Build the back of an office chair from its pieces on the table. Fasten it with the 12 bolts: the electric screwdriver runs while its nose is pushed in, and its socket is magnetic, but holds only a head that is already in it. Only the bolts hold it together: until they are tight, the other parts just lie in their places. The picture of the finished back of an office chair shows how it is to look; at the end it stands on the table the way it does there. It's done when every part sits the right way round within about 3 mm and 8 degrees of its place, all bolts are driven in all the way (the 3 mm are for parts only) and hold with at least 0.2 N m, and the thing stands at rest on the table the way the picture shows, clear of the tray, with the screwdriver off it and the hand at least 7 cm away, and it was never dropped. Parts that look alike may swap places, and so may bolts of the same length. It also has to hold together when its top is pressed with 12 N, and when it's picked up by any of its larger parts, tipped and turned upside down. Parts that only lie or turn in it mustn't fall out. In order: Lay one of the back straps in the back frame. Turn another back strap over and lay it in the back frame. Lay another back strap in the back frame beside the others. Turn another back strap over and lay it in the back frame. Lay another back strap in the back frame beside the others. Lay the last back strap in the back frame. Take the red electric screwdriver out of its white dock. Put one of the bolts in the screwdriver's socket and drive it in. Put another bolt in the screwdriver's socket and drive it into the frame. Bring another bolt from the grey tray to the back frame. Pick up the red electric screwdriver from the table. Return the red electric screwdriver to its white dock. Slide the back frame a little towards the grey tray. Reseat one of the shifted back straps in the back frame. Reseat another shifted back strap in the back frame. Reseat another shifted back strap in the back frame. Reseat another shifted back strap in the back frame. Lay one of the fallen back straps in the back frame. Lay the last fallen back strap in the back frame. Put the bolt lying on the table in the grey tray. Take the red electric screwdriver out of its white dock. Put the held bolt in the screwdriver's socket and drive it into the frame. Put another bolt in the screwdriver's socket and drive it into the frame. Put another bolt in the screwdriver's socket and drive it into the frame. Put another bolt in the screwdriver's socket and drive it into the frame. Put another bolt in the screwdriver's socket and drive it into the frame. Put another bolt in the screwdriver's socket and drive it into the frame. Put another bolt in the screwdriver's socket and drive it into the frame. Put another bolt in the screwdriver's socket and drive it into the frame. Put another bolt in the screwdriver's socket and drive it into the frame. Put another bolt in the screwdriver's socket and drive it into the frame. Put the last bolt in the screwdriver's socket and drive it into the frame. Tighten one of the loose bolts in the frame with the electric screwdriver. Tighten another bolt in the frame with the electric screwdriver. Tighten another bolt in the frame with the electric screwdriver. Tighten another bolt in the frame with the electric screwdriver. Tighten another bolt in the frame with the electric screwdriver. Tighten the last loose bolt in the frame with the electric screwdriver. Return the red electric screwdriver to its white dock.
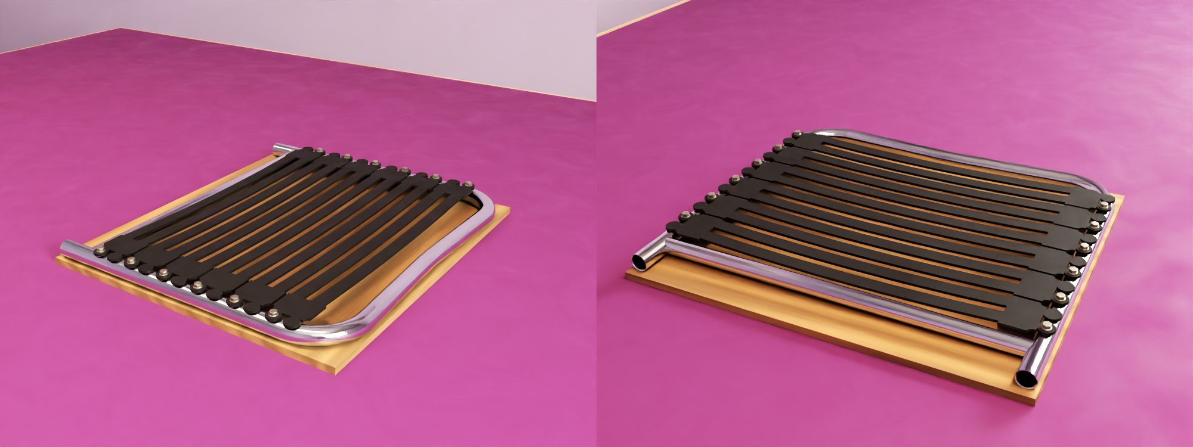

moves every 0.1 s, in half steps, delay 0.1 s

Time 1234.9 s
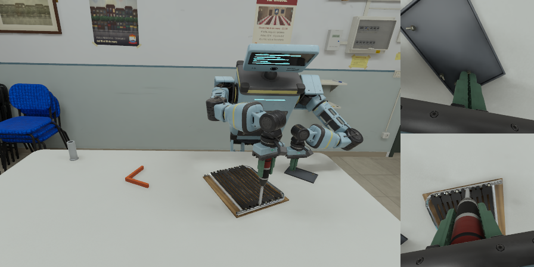C522 R569622440500600500410500456037e525576504 L633664520500600501401500486002e708623533

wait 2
L500500502500500500490
R500494500 L500496500500502502500
R500492500 L500490498e505486492
R500490502 L491484493498512506500e509472481
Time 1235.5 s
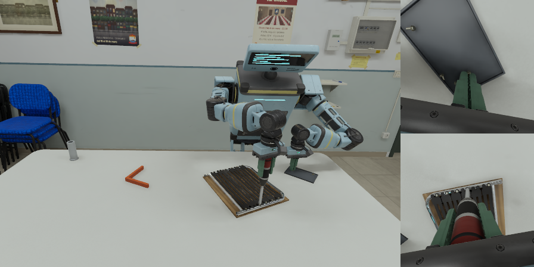C522 R569621440500600500410500456037e525576504 L633664520499600501401499487002e708623533

R498490502 L481478485495526512500
R500490506500502498500 L468476476490542523500
R505492516502508496500 L457478469482560531500
R509492533505518490500 L449482462475572536500
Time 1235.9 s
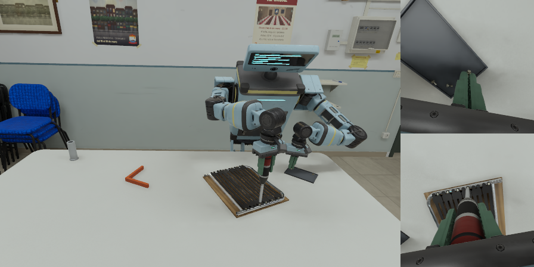C522 R569620441501600500410501457037e524575504 L628659516486599497402487513002e710618531

R510488551507528485500e447506512 L442486456465578539500
R513484567509536481500 L438486455457580540500
R519480583512544477500 L438484455449578538500
R519476593518548474500 L442484456447570534500
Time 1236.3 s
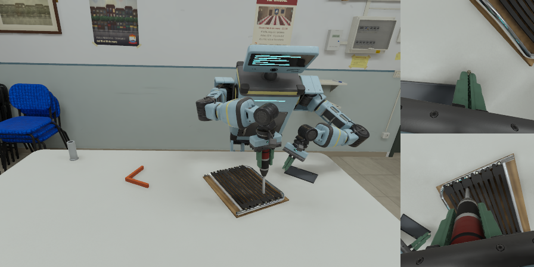C522 R572618454514599504403514479037e514577506 L615656506455588488433475570002e714617532

R518478597522548474500 L451486464450556528500
R520476597524548474500 L464488471460540521500
R524476594526548476500 L476494480471526514500e500496504
R523484584524540480500 L487498489483514507500
